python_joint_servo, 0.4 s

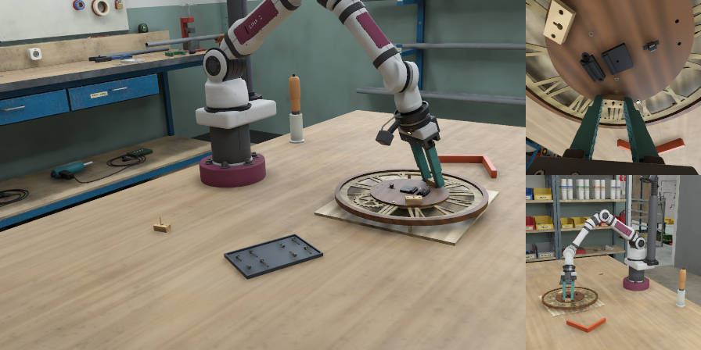R joints -6 48 91 25 39 -97, 483 126 47, 16 33 -93, -90 43 0, 30. Camera 939 -892 428, -65 69 -31, 74 67 -6
arm.servo_j([-0.100, 0.844, 1.595, 0.432, 0.686, -1.691])
arm.gripper.move(0.030)

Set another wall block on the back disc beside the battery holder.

arm.servo_j([-0.100, 0.850, 1.594, 0.439, 0.679, -1.696])
arm.gripper.move(0.045)
